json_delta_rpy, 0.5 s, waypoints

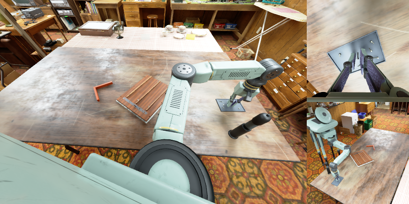R 728 -316 786, 0 0 -100, 11 99 0, 12. Base. Head 19 53. Camera 226 24 1297, 56 19 -80, 32 -95 0

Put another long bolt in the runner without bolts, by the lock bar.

{"arm": {"position": {"x": 0.0, "y": 0.0, "z": -4.0}, "rotation": {"roll": 0.0, "pitch": 0.0, "yaw": 0.1}}, "base": {"forward": -0.1, "left": 0.3, "turn_left": 0.0}}
